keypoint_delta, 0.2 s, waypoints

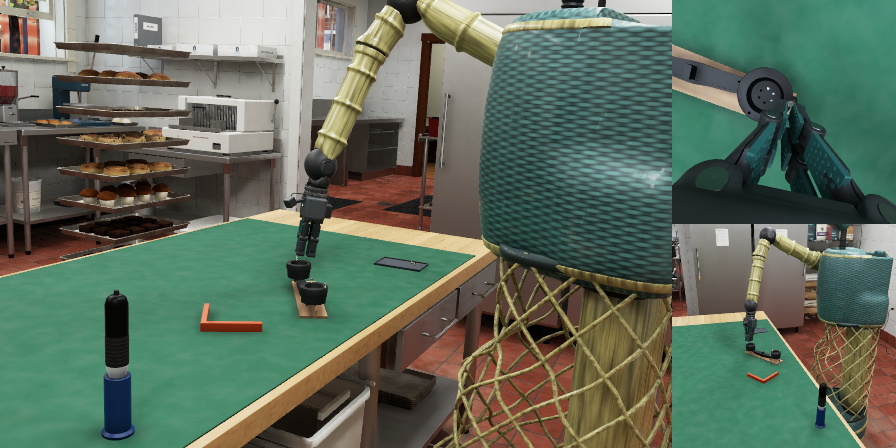R -59 424 1750, -12 99 -3, -21 0 98, 6. Base. Camera 523, 1 20 98, 100 -5 0

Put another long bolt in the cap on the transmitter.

R506502501489499503491499492 B500500500
